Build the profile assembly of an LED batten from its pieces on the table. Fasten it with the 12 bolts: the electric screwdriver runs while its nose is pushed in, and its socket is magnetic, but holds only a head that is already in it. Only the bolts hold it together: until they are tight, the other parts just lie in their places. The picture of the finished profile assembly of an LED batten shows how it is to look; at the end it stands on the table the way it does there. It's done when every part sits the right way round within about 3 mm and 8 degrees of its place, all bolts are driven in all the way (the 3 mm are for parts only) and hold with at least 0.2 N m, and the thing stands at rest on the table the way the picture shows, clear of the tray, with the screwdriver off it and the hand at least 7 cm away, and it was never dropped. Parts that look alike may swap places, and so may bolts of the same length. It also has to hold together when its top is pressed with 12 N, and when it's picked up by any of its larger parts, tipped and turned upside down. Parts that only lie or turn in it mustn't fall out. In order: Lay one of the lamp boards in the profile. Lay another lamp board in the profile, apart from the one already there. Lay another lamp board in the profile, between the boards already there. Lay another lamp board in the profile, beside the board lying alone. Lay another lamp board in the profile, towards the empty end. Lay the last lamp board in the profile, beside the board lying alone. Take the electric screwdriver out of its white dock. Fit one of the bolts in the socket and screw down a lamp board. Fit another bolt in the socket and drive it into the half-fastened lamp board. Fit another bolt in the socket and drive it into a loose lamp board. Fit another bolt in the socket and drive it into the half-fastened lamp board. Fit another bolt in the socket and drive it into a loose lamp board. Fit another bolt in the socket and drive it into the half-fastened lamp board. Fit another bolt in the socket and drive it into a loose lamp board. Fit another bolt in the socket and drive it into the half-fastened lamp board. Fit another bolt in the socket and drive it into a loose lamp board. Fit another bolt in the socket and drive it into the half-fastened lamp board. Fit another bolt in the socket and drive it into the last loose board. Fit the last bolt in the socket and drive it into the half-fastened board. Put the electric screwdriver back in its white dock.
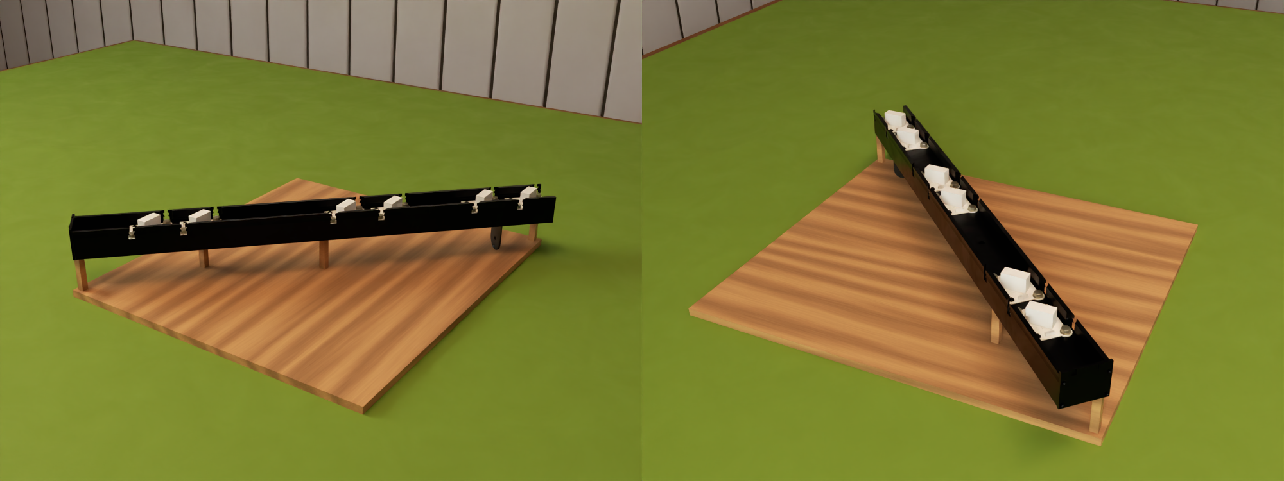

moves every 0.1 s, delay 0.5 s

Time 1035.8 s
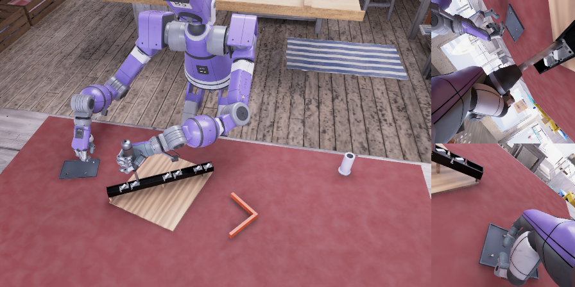C544 R374758497502600507484507401004t517533607i518561608m506543574r490540566e387736585 L420725447449517416584490447000t536435602i520464570m506465569r491468565e521723518

hold
L500504500
hold
Lr499489487
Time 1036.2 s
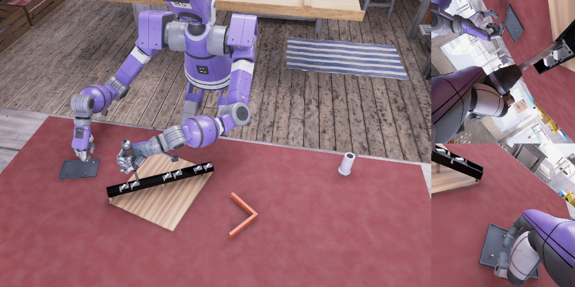C544 R374758497502600507484507401004t517533607i518561608m506543574r490540566e387736585 L420725447449517416584490447000t536435602i520464570m506465569r491468565e521723519

hold
R500501500 L500504499m500492489
R501504500
R501506500500501500500
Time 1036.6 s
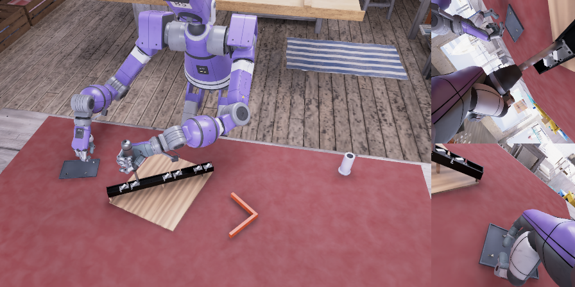C544 R374758497502600507484507401004t517533607i518561608m506543574r490540566e387736585 L420725447449517416584490447000t536435602i520464570m506465569r491468565e521723519

R501506500
R502505499 L500504500
R502506499
R501506499500501500500
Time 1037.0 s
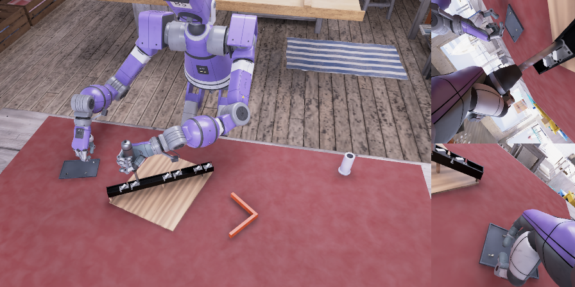C544 R374758497502600507484507401004t517533607i518561608m506543574r490540566e387736585 L420725447449517416584490447000t536435602i520464570m505465569r491468565e521723519

R501506499
R502505499
R502506500
R501506500500501500500 L500504500
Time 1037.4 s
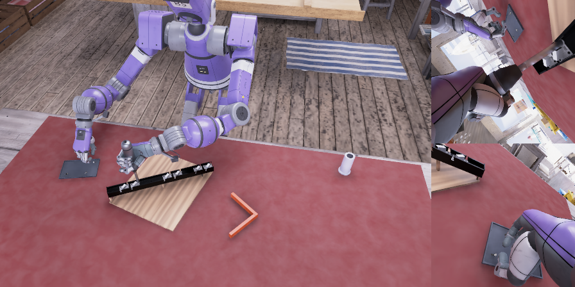C544 R374761497502600507483507402004t517533607i518561608m506543574r490540566e388737586 L420725447449517416584490447000t536435602i520464570m505465569r491468565e521723519

R501506499
R501506499
R500506499 Li501492486
R500506500 L500504500m500491490
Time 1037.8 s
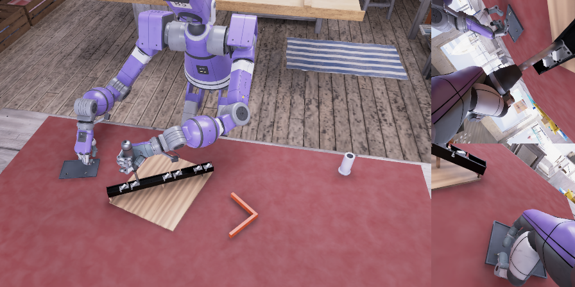C544 R375763497502600507483507402004t517533607i518561608m506543574r490540566e389738586 L420725447449517416584490447000t536435602i520464570m505465569r491468565e521723519

R500505500
R500504499
R500503499
R500502499
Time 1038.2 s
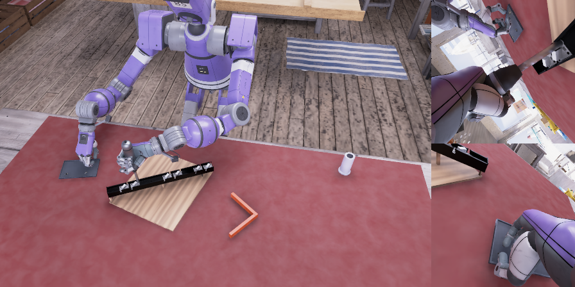C544 R376766497502600507482507402004t517533607i518561608m506543574r490540566e390739586 L420725447449517416584490447000t536435602i520464570m505465569r491469564e521723519

R500502499
R500503500
R500503500
R500503500 Lr499489488
